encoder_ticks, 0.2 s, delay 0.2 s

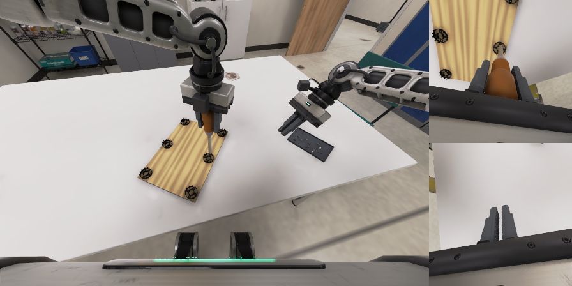R joints 88 56 -103 81 -52 75 -91, 454 -241 87, -19 55 -81, 96 29 -4, 7. L joints 115 15 -112 99 -67 73 53, 401 15 167, -1 0 -100, -39 -92 0, 37. Torso joints 346. Base. Head 0 52. Camera 115 0 452, 62 0 -79, 0 -100 0
3051,2681,874,2970,1458,2898,1018,7,3352,2214,776,3173,1283,2877,2654,37,346,0,0,2048,2047,2640

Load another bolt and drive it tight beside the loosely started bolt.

3140,2669,776,2966,1189,2885,1116,9,3351,2215,774,3174,1280,2875,2652,27,345,0,0,2048,2048,2639
